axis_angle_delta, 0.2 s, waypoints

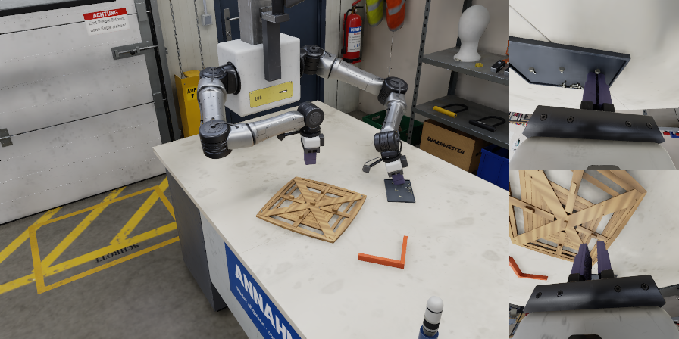R 459 -73 155, 0 0 -100, -89 45 0, 13. L 593 243 21, 23 26 -94, -75 67 0, 2. Base. Camera 1524 -851 896, -77 40 -51, 49 87 -6

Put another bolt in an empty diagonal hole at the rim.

right position: 0.0 0.0 0.0
left position: 0.0 0.0 0.0; rotation: -0.05 0.33 -0.94 0.1; gripper: 0.0
base: 0.0 0.0 0.0
